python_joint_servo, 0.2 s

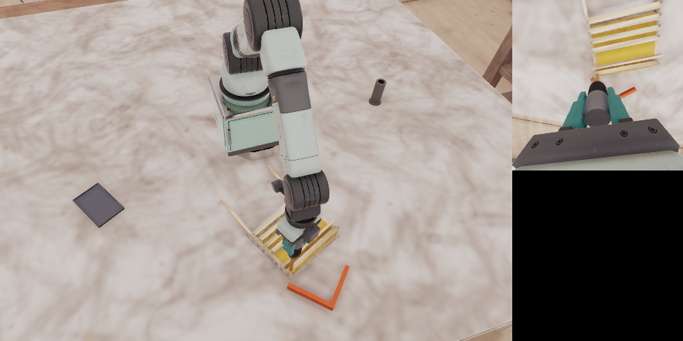R joints 5 42 2 93 -2 45 -27, 524 -63 197, -1 0 -100, -42 91 0, 36. Camera 901 -280 1010, -59 19 -78, 30 95 0
arm.servo_j([0.080, 0.737, 0.028, 1.630, -0.033, 0.784, -0.467])
arm.gripper.move(0.036)

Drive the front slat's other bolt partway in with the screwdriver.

arm.servo_j([0.081, 0.748, 0.029, 1.629, -0.033, 0.776, -0.468])
arm.gripper.move(0.000)
